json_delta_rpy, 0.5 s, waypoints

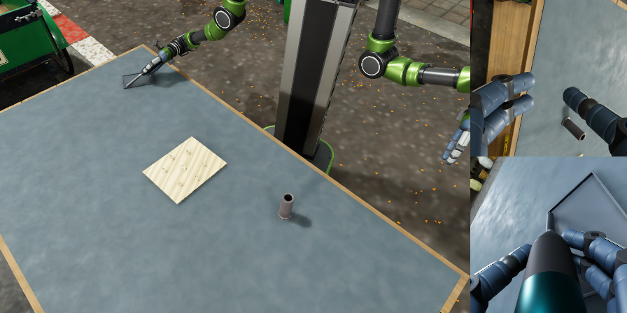R 246 -674 56, 77 -49 -41, -62 -41 -67, 22, tips 0 -20 144, 12 20 146, -12 17 146. L 400 541 258, 54 -8 -84, 82 -16 55, 26, tips 0 22 146, 12 -21 147, -12 -21 147. Base. Camera 1194 251 992, -56 -28 -78, -44 90 0

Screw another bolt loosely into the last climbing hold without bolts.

{"right": {"position": {"x": -1.2, "y": 0.8, "z": -1.8}, "rotation": {"roll": -22.8, "pitch": 18.2, "yaw": 10.1}, "grip": 0.05, "thumb": {"thumb_x": 0.0, "thumb_y": 18.5, "thumb_z": -7.3}, "index": {"index_x": 0.0, "index_y": -20.6, "index_z": -8.7}, "middle": {"middle_x": 0.0, "middle_y": -15.8, "middle_z": -6.4}}, "left": {"position": {"x": -0.1, "y": 0.2, "z": 0.0}, "rotation": {"roll": -0.1, "pitch": 0.0, "yaw": 0.0}, "grip": 0.21, "thumb": {"thumb_x": 0.0, "thumb_y": 0.1, "thumb_z": 0.0}, "index": {"index_x": 0.0, "index_y": 0.7, "index_z": -0.1}, "middle": {"middle_x": 0.0, "middle_y": 0.0, "middle_z": -0.1}}, "base": {"forward": -0.1, "left": -0.1, "turn_left": 0.0}}
